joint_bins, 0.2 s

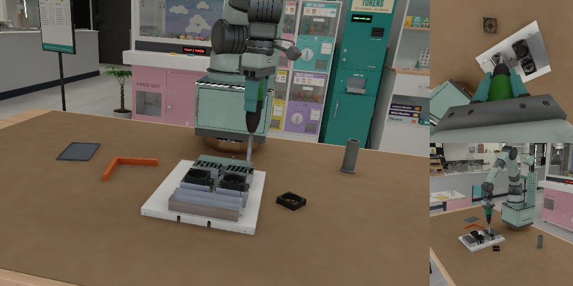R joints -37 24 -22 121 14 38 115, 375 94 243, 0 0 -100, 94 -34 0, 37. Camera 1210 152 428, -93 -17 -33, -20 98 7

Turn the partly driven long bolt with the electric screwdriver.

129 130 129 128 129 126 127 1
